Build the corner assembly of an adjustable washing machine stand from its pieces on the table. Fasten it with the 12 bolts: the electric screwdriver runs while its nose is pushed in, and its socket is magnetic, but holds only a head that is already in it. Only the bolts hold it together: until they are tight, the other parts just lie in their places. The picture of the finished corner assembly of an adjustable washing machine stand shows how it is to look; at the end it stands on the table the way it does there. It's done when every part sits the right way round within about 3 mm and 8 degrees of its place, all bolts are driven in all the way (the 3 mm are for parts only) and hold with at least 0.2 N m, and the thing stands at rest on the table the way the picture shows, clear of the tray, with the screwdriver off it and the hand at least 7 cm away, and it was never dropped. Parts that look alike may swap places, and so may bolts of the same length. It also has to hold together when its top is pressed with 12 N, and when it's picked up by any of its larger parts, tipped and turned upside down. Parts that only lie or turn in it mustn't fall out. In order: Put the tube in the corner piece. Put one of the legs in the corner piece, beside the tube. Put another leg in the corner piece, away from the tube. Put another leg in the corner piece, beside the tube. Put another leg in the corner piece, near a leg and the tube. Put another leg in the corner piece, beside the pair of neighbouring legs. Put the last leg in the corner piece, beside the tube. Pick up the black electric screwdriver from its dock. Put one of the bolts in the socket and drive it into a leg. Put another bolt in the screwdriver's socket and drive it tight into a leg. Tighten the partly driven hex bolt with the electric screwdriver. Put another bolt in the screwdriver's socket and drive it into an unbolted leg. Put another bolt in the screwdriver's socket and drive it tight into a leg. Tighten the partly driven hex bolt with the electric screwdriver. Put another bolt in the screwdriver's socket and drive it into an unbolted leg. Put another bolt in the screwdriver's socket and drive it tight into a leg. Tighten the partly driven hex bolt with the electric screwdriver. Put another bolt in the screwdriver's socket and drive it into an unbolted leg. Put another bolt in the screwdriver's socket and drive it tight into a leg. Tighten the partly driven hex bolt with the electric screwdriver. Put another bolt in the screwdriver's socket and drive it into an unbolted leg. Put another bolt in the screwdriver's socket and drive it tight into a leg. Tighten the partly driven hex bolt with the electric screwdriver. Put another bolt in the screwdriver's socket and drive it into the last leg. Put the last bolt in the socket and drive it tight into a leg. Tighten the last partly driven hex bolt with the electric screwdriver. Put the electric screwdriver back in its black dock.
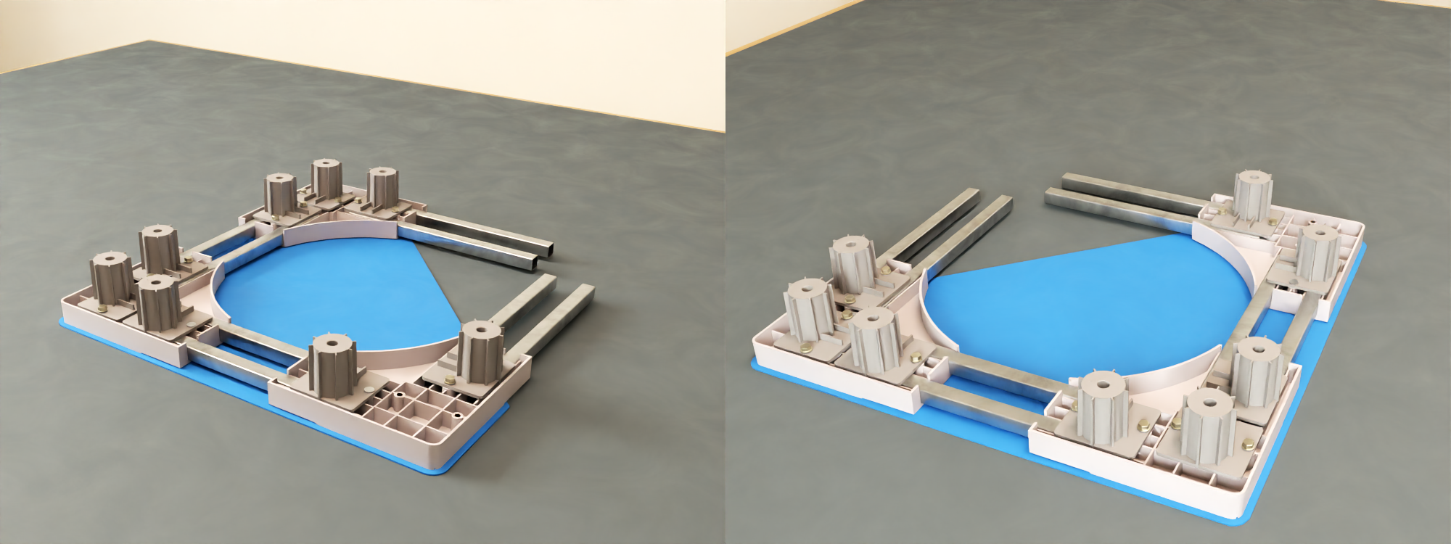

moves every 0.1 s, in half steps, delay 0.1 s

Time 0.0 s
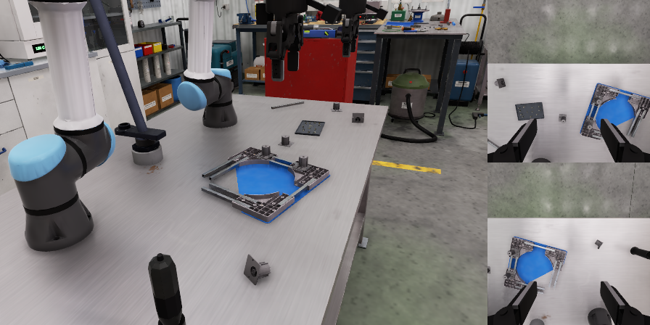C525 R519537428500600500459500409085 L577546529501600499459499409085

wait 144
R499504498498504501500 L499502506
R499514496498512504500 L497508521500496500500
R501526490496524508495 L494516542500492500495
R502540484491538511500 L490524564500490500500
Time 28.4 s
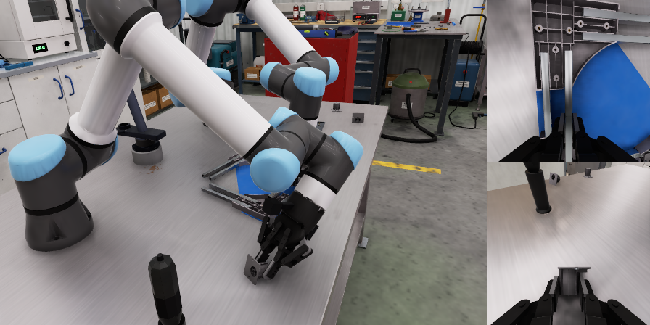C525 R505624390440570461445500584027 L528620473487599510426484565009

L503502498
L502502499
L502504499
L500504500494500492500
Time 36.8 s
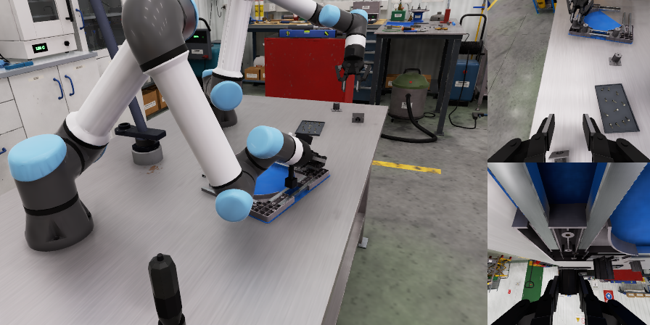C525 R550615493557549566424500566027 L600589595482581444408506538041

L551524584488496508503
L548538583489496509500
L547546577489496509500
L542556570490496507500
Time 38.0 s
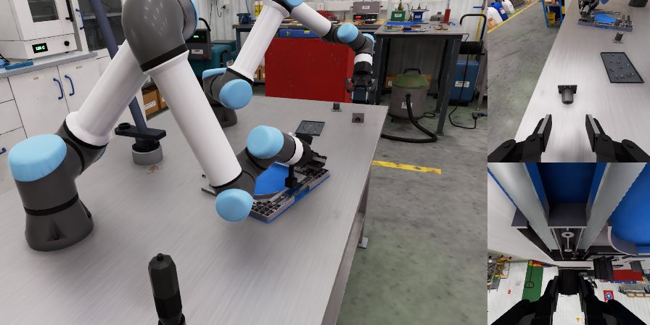C525 R550615493557550566424500566027 L619609627478570432405501532049

hold
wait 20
R500502500
R500506500
R500510500502500499500
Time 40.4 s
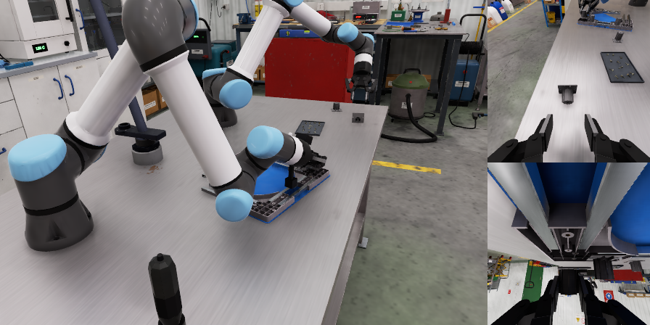C525 R550615493557550566424500566027 L619609627478570432405501532046

R499510498
R499512498
R500512500
R500512500
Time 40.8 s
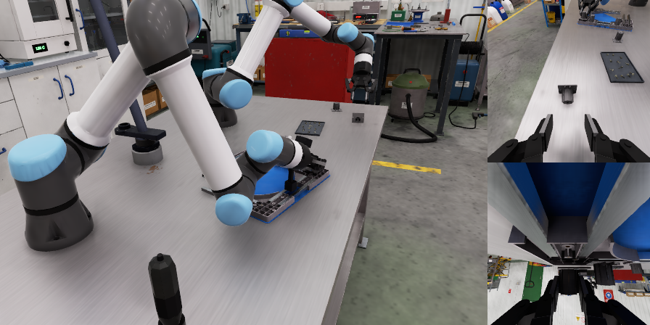C525 R549617492557549566424500566027 L619609627478570432405501532046

R500510500
R500508500
hold
R500500500
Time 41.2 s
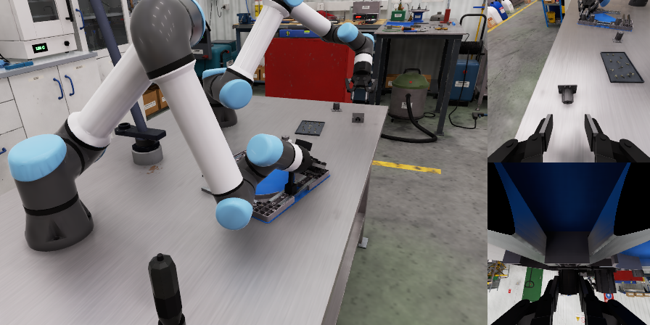C525 R549619492557548566424500565027 L619609627478570432405501532046

hold
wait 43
R500500500500500500514 L499502498
R500500500500498500510 L498512489
R499498498 L494524477500498500500
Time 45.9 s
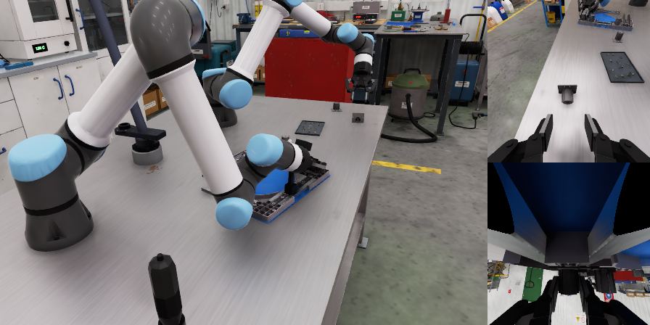C525 R549619492557549566424500565041 L618610626478570432405501532046

R493484493 L488534464502496499500
R484470484 L486540457
R475454469496500498500 L487540456502498499500
R463450455492496496500 L490536463
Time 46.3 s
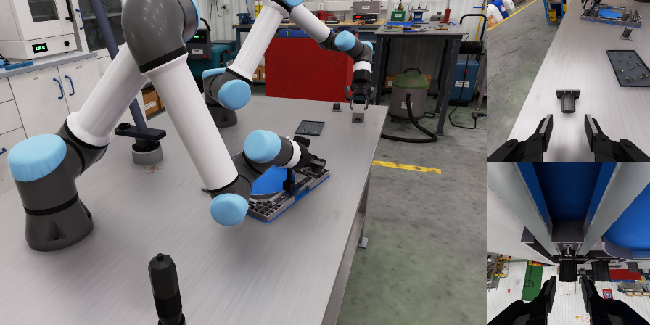C525 R547615490557549566424500565038 L616618619479570432405501530046

R451460441484492491500 L492526474
R443476430478490486500 L493520483
R436488422474488483500 L494516484
R433496422472486483504 L496512486
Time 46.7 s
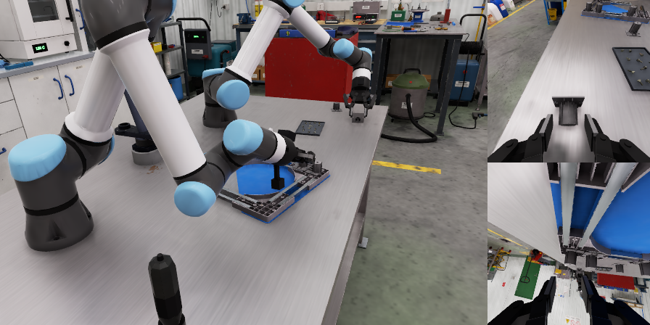C525 R536607476558551563421516560038 L615623613480570432405501530046

R431498421470486484500 L499506491
R430498420470486484500 L501502497502500499468
R431498421468484485500
R432500420468484485500
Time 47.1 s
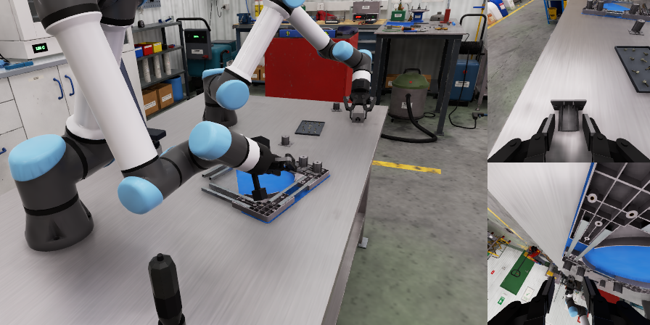C525 R521606458560556557420538546042 L614624612480571432405501530029

R431500421469484487500
R431500421469484487500
R432498420469484487503
R433496417468484488500
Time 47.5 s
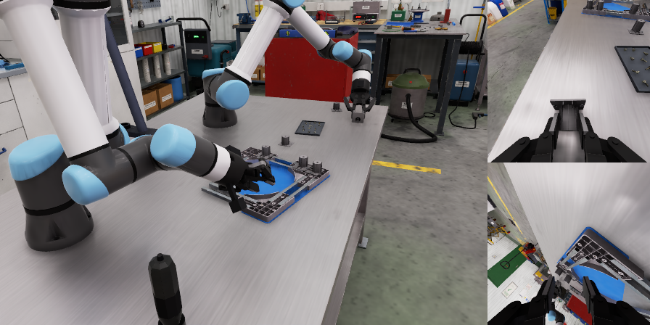C525 R504606438561561550422559523043 L614624612480571432405502530027

R436496418469484489500
R435498416469482489497
R433500417467482491500
R430498417467482491500
